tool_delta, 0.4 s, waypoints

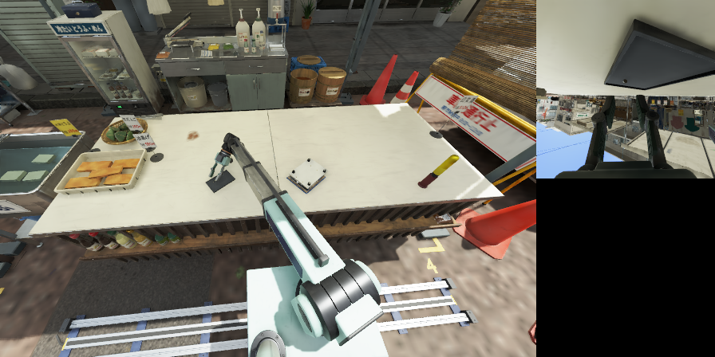R -307 805 634, -44 57 -69, 88 11 -47, 34. Base. Head -5 52. Camera 852, 0 79 61, 100 0 0

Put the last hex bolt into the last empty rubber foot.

R504498498514485524500 B500501500 E497499
